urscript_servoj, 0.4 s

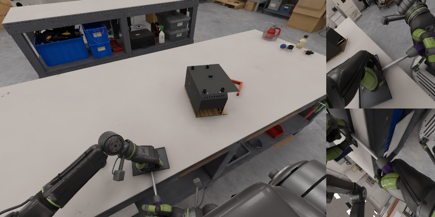R joints -13 50 -63 118 -133 -12 -48, 204 -13 37, 31 86 40, 34 29 -89, 0, tips 35 64 103, 20 39 66, 5 37 67, -9 32 64, -23 35 64. L joints 43 11 -68 88 73 -70 -40, 330 -102 0, -13 -1 -99, 24 97 -4, 0, tips 18 -40 104, 19 -55 105, 7 -44 64, -10 -43 56, -22 -42 51. Torso joints 397. Base. Head -26 46. Camera 93 -37 607, 62 -31 -72, -44 -90 0
servoj([-0.2215, 0.8733, -1.1068, 2.0580, -2.3212, -0.2084, -0.8369]) # right
rq_move(255) # right
set_thumb([0.035, 0.064, 0.103]) # right
set_index([0.020, 0.039, 0.066]) # right
set_middle([0.005, 0.037, 0.067]) # right
set_ring([-0.009, 0.032, 0.064]) # right
set_little([-0.023, 0.035, 0.064]) # right
servoj([0.7524, 0.1858, -1.1898, 1.5445, 1.2806, -1.2149, -0.6925]) # left
rq_move(255) # left
set_thumb([0.018, -0.040, 0.104]) # left
set_index([0.019, -0.055, 0.105]) # left
set_middle([0.007, -0.044, 0.064]) # left
set_ring([-0.010, -0.043, 0.056]) # left
set_little([-0.022, -0.042, 0.051]) # left
set_torso([0.397])
set_base([0.000, 0.000, 0.0000])
set_head([-0.4583, 0.8017])

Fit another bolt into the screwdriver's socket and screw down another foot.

servoj([-0.2286, 0.8719, -1.0957, 2.0619, -2.3172, -0.1991, -0.8431]) # right
set_thumb([0.034, 0.065, 0.102]) # right
set_index([0.020, 0.047, 0.057]) # right
set_middle([0.004, 0.046, 0.057]) # right
set_ring([-0.011, 0.042, 0.051]) # right
set_little([-0.021, 0.039, 0.046]) # right
servoj([0.7536, 0.1879, -1.1902, 1.5463, 1.2806, -1.2184, -0.6914]) # left
rq_move(242) # left
set_thumb([0.018, -0.031, 0.107]) # left
set_index([0.018, -0.062, 0.107]) # left
set_middle([0.007, -0.044, 0.067]) # left
set_ring([-0.010, -0.042, 0.058]) # left
set_little([-0.022, -0.041, 0.053]) # left
set_base([0.000, 0.000, 0.0002])
set_head([-0.4557, 0.8024])
